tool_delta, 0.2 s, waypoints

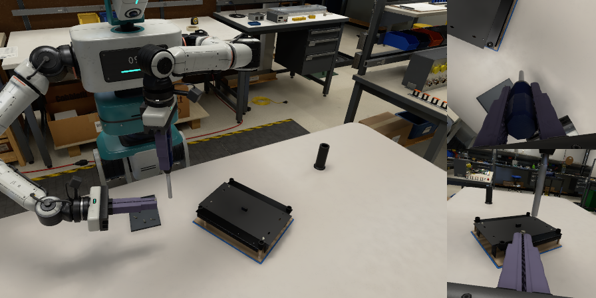R -189 627 632, 95 15 27, 28 0 -96, 2. L -137 472 631, 0 100 0, -8 0 -100, 29. Base. Camera 782, 1 57 82, 100 -2 0

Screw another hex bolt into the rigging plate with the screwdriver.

R500500500500500500498 L472499490500500500471 B500500500
